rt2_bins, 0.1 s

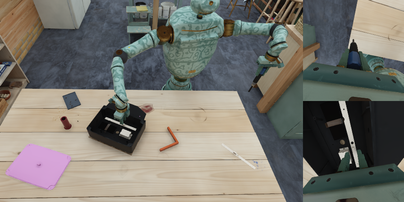R 431 -592 100, 1 -1 -100, -78 62 -1, 24. L 444 310 320, 0 0 -100, -26 -97 0, 27. Base. Camera 1117 -648 1083, -62 21 -76, 28 96 4

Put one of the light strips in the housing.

0 128 128 140 128 128 128 200 128 128 128 128 128 128 254 128 128 128
